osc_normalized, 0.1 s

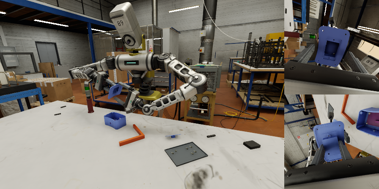R 323 -8 226, 0 90 -43, -1 -43 -90, 40. L 322 25 212, -1 -91 42, 1 42 91, 96. Base. Camera 934 491 406, -86 -44 -28, -44 90 -5

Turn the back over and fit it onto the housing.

[0.000, 0.000, 0.000, 0.000, 0.000, 0.000, 0.45, -0.001, -0.011, 0.003, 0.000, 0.000, 0.000, -0.74, 0.000, 0.000, 0.000]
